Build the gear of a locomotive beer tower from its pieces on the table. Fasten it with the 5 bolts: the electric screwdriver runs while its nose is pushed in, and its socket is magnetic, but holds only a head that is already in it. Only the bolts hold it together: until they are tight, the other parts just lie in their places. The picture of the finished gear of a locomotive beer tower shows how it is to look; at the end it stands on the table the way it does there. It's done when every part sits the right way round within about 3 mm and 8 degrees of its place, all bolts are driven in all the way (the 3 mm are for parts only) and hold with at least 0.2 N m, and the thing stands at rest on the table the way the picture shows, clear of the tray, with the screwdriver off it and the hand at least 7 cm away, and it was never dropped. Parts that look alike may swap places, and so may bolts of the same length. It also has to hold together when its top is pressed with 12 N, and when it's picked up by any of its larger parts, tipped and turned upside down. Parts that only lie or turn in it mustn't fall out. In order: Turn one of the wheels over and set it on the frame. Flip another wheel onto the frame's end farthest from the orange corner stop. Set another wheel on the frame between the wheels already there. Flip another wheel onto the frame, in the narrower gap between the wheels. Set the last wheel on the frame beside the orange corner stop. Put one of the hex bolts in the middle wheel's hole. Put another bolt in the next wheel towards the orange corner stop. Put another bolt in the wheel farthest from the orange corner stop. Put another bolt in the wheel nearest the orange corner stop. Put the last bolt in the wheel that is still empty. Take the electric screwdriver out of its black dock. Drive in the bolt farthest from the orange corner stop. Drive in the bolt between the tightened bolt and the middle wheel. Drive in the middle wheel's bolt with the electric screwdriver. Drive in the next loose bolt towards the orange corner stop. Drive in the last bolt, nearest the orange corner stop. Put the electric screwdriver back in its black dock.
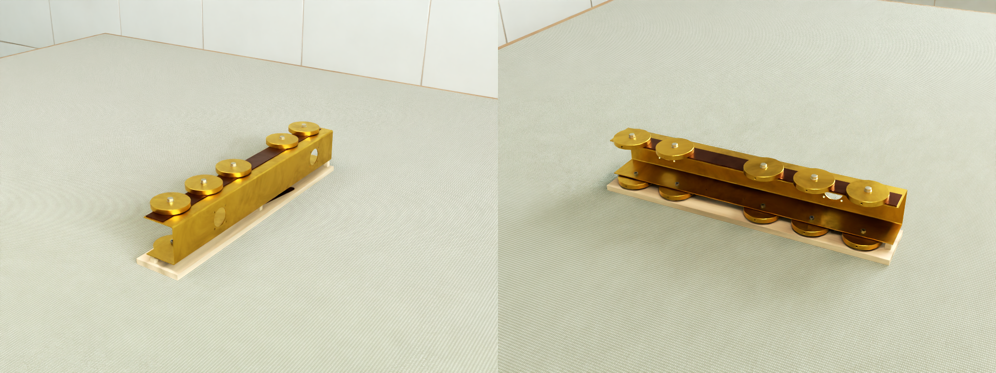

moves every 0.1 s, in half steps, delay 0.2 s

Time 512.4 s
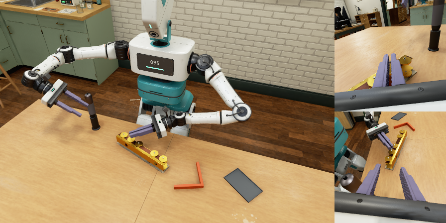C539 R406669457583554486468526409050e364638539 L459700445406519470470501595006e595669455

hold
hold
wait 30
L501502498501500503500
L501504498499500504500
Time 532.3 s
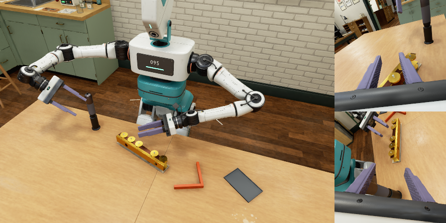C539 R400667461579560490445562444074e364634539 L475687439404523486491522597045e613653464

R484496513541528503500 L577492474499520494500
R483494515545532504500 L586498471503522492500
R483494515547534505500 L589500470505524489500
R483496515548536508500 L586502471504526479500
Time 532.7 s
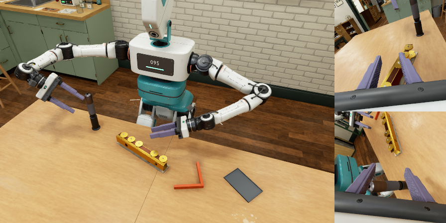C539 R397666463576564493436573477074e364632539 L492685434404528499507524597045e619648472

R485498516548536508500 L583504473504526469500
R485498516546536507500e502482501 L576508476505522460500
R485498516545536508500 L567510479503516452500
R486496517544536510500 L558510481502512446500
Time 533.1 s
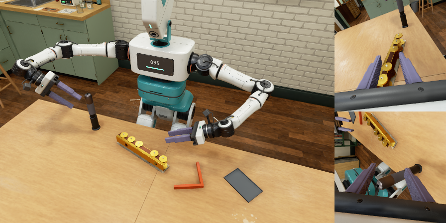C539 R393665467572570498432570523074e364629539 L511685428412545518528518594045e618646470

R486498517544538510500 L549508480499508444500
R487502516544538510500 L544508481495502442500
R491504518544538510500 L540508483491498441500
R492506519543538512500 L538508487487496443500
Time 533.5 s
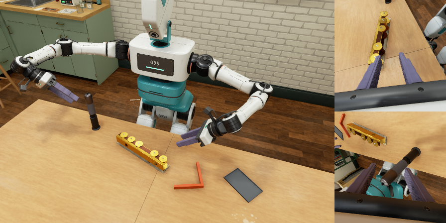C539 R390665470567575502441551563074e364626539 L523687424438574525540504591045e613644462

R493510517540540512500 L535508487483494446500e471478468
R498516518540540512500 L531504489480494451500
R506524521540540512500 L527504489479494455500
R517536518533534512500 L523506491479494462500
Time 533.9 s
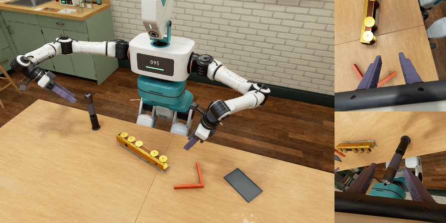C539 R388666474562578508461522590074e364624541 L531688421473595514537497593045e607640455

R531548515517520507500 L516502494483496472500
R536552514506506502500 L512500496488498482500
R532546509 L504500498494498491500
R526534505500500500500
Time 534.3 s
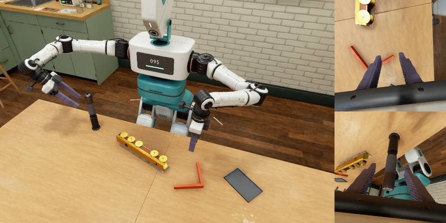C539 R393676478558580512480501598074e363626545 L536689419498600499533502594045e603639451

R512516503 L500500500
hold
R500500500
hold
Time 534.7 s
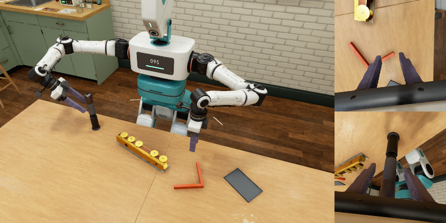C539 R398682479558580512480500598074e363628546 L536689419500600498532502595045e602639451

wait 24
R502502501
R511512502
R518524505
R526536508
R531544508
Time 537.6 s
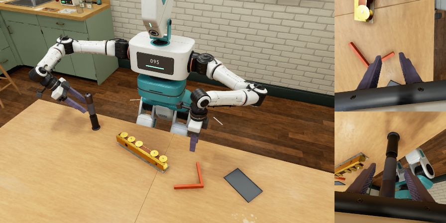C539 R399684479558580512480500598074e363628547 L536689419500600498533502595045e602639451

R532542507
R527536506
R521528504
R517520504
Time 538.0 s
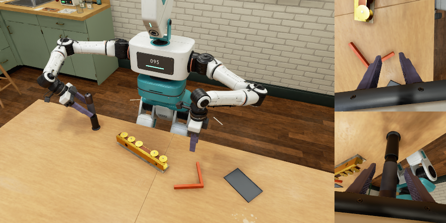C539 R406692481558580512479500598074e363631548 L536689419500600498533502595045e602639451

hold
R502502501
R500500500
R500500500500500500460
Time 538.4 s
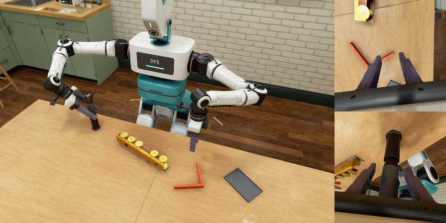C539 R409696482558580512480500598074e363631548 L536689419500600498533502595045e602639451

R500500500500500500460
R500500500500500500460
hold
R500500500500500500460
R500500500500500500460
R500500500500500500490
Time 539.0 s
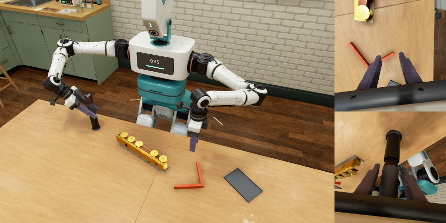C539 R409696481558580512480500598037e363631548 L536689419500600498533502595045e602639451

R500500500500500500490
R500500500500500500490
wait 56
R500498500
R498480499
R498458499
R498434499
R502422501
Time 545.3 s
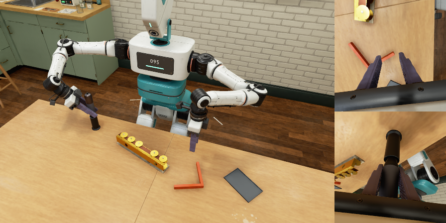C539 R408693481558580512480500598037e363631548 L536689419500600498533502595045e602639451

R504416498
R511418495500502500500
R535428480500508500500e504472483
R563442463500512500500
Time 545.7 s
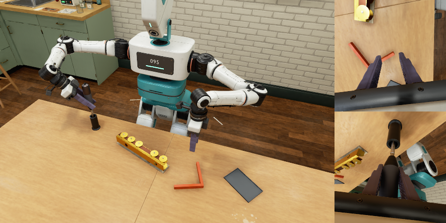C539 R409677481558580511480501598037e363627549 L536689419500600498533502595045e602639451

R580460455500516500500
R587476452500518500500
R587486452498520499500
R586494449498520499500
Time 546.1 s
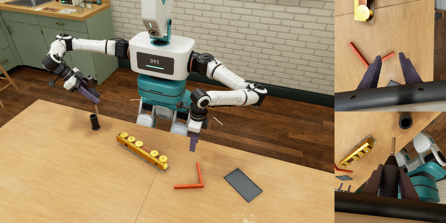C539 R423666473558581506490500599037e364622541 L536689419500600498533502595045e602639451

R586504449498520499500e514482454
R585514451499520497500
R576526457498518496500
R561536466497514498500
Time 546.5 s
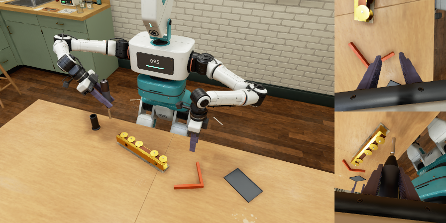C539 R442666462558581498505500600037e368618530 L536689419500600498533502595045e602639451

R540538476498510499500
R523536487
R509530494
R504520498
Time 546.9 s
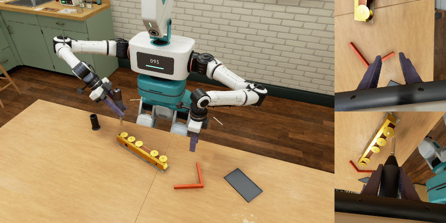C539 R454674456559581492514500599037e370619523 L536689419500600498533502595045e602639451

R500510500
hold
hold
hold
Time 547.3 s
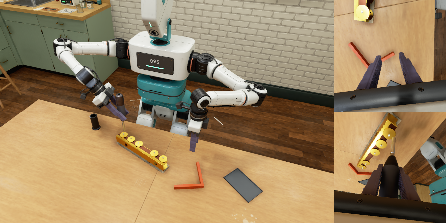C539 R455678455559581492514500599037e370620522 L536689419500600498533502595045e602639451

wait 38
R499498497
R497496491501500498500
R496498488502500497500
R497498486502500497500
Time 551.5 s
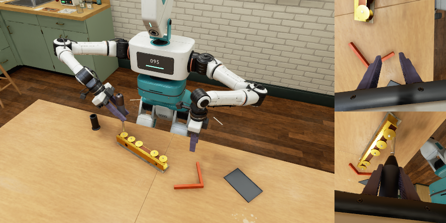C539 R455678455559580492514500599037e370621521 L536689419500600498533502595045e602639451

R499500487502500497500
R498500489504500498500
R497502491502500497500
R497502493502500497500
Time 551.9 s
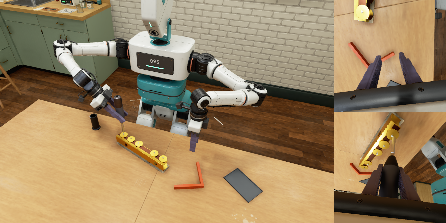C539 R454679452561579494514497599037e371622519 L536689419500600498533502595045e602639451

R496502495
hold
R498500499
R500500500
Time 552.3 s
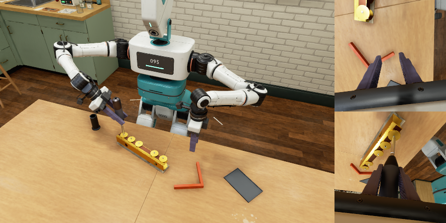C539 R453679450562578495514496599037e371623518 L536689419500600498533502595045e602639451

R500500500
hold
R500500500
hold
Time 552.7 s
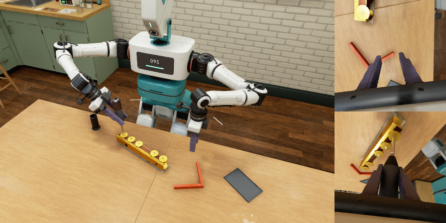C539 R453680450562578495514496599037e371623518 L536689419500600498533502595045e602639451

R500500500
hold
hold
hold
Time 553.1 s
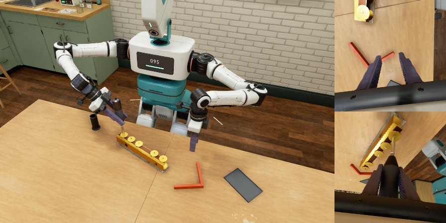C539 R453680450562578495514496599037e371623518 L536689419500600498533502595045e602639451

hold
hold
hold
hold
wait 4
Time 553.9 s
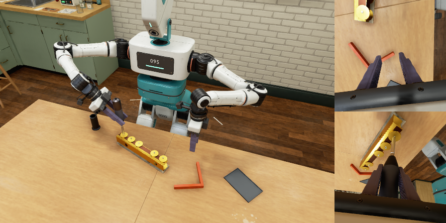C539 R453680450562578495514496599037e371623518 L536689419500600498533502595045e602639451

hold
hold
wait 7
R500494500
R500488500
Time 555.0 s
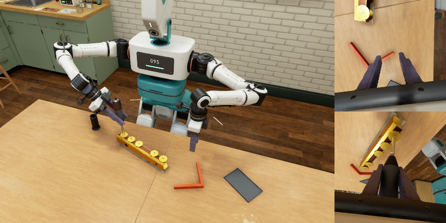C539 R453680450562578495514496599037e371623518 L536689419500600498533502595045e602639451

R503484499499494502500e506488494
R503484499499486502500
R506488499499478502500
R507492497496472502500
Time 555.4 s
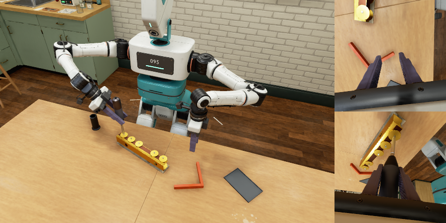C539 R454678450562579497510496599037e372622517 L536689419500600498533502595045e602640451

R507496500495468504500
R504496501496468502500
R503498499497472501500
R503502499497476501500
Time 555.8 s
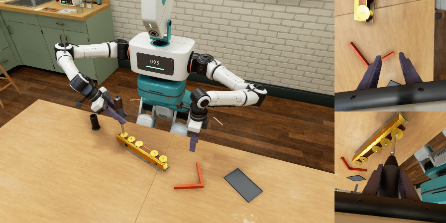C539 R455677450560580508488499599037e377622509 L536689419500600498532502595045e602640451

R501504498497484501500
R500504500497490501500
R500502500500494500500
R500498500500498500500
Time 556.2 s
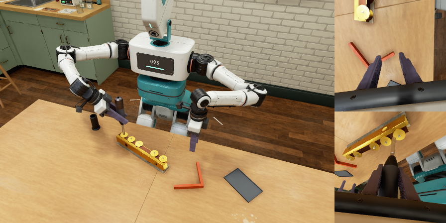C539 R456678450558580516473500596037e380623505 L536689419500600498533502595045e602640451

hold
hold
hold
R500498500
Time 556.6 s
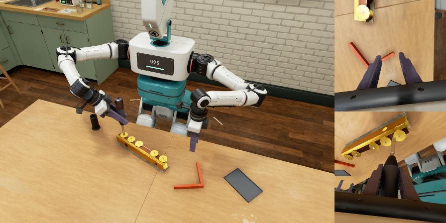C539 R456678450557580517471501596037e380623505 L536689419500600498533502595045e602640451

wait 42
R498498503503500499500
R497498505
R496498507504500498500
R494498508504500498500
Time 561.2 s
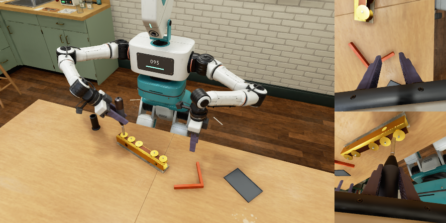C539 R455678450558580518471499596037e380624505 L536689419500600498533502595045e602640451

R494500506504500498500
R497502505504500498500
R496502502504500498500
R496502502504500498500
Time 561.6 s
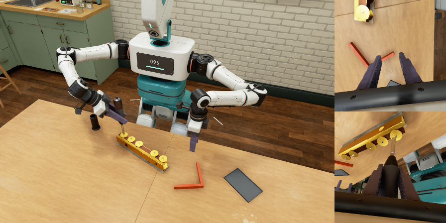C539 R454679452559578520471497596037e379625505 L536689419500600498533502595045e602640451

hold
R499502502
hold
R500500500
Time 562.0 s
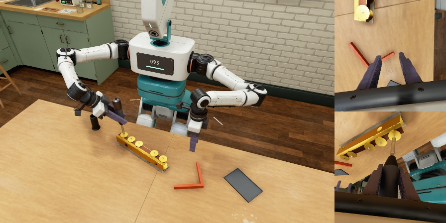C539 R454679452560577522471496596037e379626505 L536689419500600498533502595045e602640451

hold
R500500500
hold
R499500502
hold
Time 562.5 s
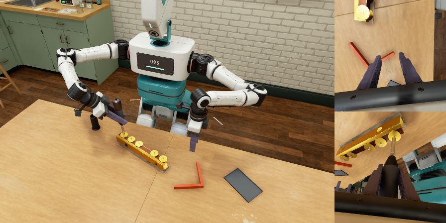C539 R454680452560577522471496596037e379626505 L536689419500600498533502595045e602640451

hold
R500500500
hold
hold
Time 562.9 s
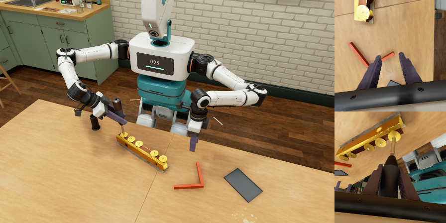C539 R454680452560577522471496596037e379626505 L536689419500600498533502595045e602640451

hold
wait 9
R500500500500496500500
R499500502500486500500
R499500504498476499500
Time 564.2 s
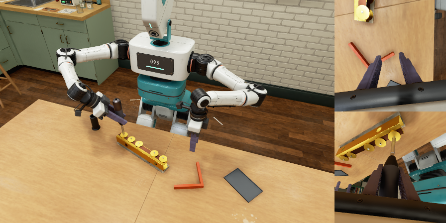C539 R454680452560577522470496595037e380626505 L536689419500600498533502595045e602640451

R499500504498474499500
R498500503498476499500
R498500503499476497500
R498502503499474497500
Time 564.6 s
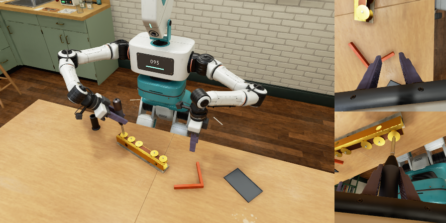C539 R454680453555577532455496589037e384627499 L536689419500600498533502595045e602640451

R498500503498474499500
R498502503498476499500
R498500503497476498500
R499500504498480499500
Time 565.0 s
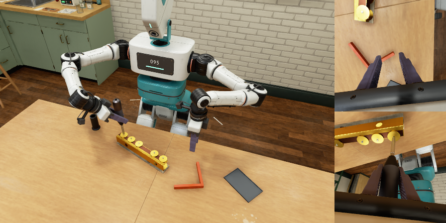C539 R453680454549576542438497578037e390628494 L536689419500600498533502595045e602640451

R501498503500490500500
hold
hold
hold
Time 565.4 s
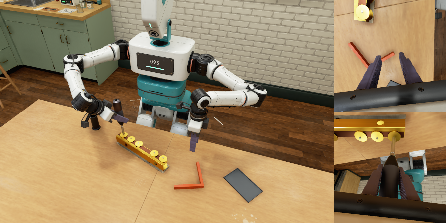C539 R453681454545576547429498571037e392628492 L536689419500600498533502595045e602640451

hold
hold
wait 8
R501496503497500501500
R501496506496500502500
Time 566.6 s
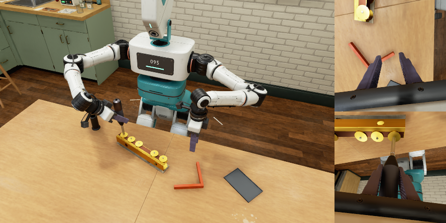C539 R453681454545576547429498571037e392628492 L536689419500600498533502595045e602640451

R502496504496500502500
R502498504496500502500
R502498504494500501500e493488507
R502498504494500501500
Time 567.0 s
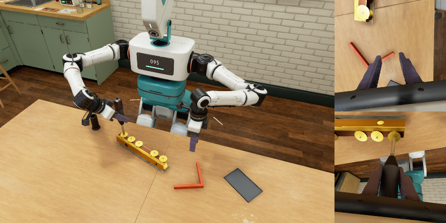C539 R453680455543579544429499571037e390627493 L536689419500600498533502595045e602640451

R501498503
hold
R500500500
hold
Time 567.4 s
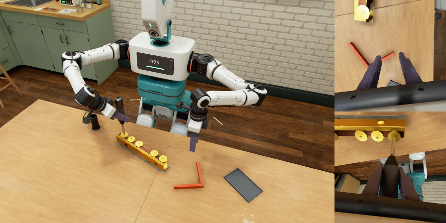C539 R454681456543580542429501571037e389625494 L536689419500600498533502595045e602639451

hold
hold
hold
R500502500
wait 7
R500500500
hold
hold
hold
R500498500
R500496500
hold
hold
R499498497
hold
R500500500
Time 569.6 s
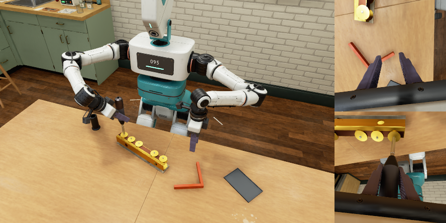C539 R454681456543580542429501571037e390625494 L536689419500600498533502595045e602640451

hold
hold
hold
hold
